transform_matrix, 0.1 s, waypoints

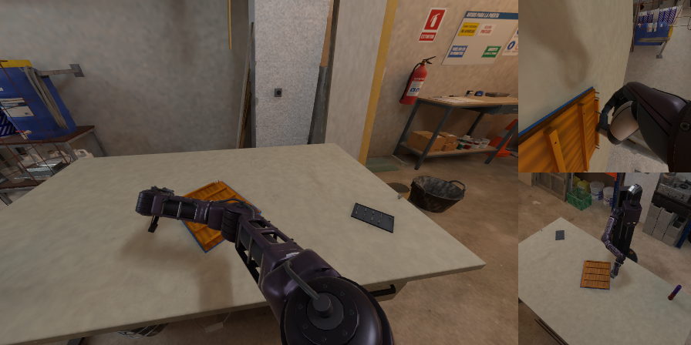R 666 -308 75, 2 -71 -70, 100 8 -5, 0, tips 15 34 89, 16 45 91, 6 37 56, -9 35 49, -18 34 45. Base. Head -54 33. Camera 104 -75 553, 49 -68 -54, -81 -58 0
matrix: -0.089 0.996 0.018 0.666 0.701 0.075 -0.709 -0.308 -0.708 -0.050 -0.705 0.075; gripper: 0.000; thumb: 0.015 0.034 0.089; index: 0.016 0.045 0.091; middle: 0.006 0.037 0.056; ring: -0.009 0.035 0.049; little: -0.018 0.034 0.045
base: 0.000 0.000 0.000
head: -0.948 0.570

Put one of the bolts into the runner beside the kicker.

matrix: -0.080 0.997 0.015 0.672 0.583 0.058 -0.810 -0.319 -0.809 -0.056 -0.586 0.075; thumb: 0.015 0.036 0.089; index: 0.017 0.042 0.089; middle: 0.006 0.038 0.054; ring: -0.009 0.035 0.048; little: -0.018 0.034 0.044
head: -0.947 0.571
